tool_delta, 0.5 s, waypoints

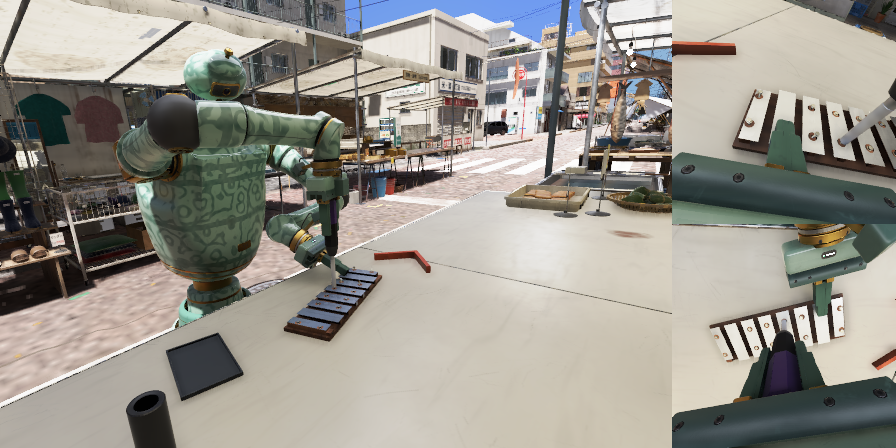R -24 206 759, 0 100 0, 44 0 90, 29. L 1 342 836, 80 47 -39, -43 -1 -90, 0. Base. Camera 374, -1 25 97, 100 5 0

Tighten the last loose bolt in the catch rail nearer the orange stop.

R499500505500500500490 L489499506500496500500 B500500500
